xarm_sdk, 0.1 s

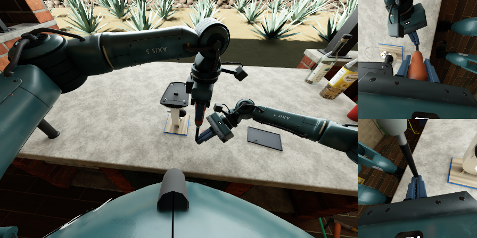R 414 -93 85, -24 79 -57, 96 29 0, 2. L 411 -78 243, 0 -2 -100, -96 28 0, 34. Base. Camera 109 -2 539, 68 -2 -73, -3 -100 0
right.set_servo_cartesian([414.5, -92.5, 85.3, -180.0, -55.2, 106.9])
right.set_gripper_position(14)
left.set_servo_cartesian([411.5, -78.0, 242.6, 180.0, -0.9, -106.1])
left.set_gripper_position(263)
base.move(0.0, 0.0, 0.0)

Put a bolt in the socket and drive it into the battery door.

right.set_servo_cartesian([414.0, -91.9, 84.5, -180.0, -55.2, 106.9])
right.set_gripper_position(0)
left.set_servo_cartesian([411.3, -78.0, 243.5, 180.2, -1.0, -106.2])
left.set_gripper_position(0)
base.move(0.0, -0.2, 0.0)
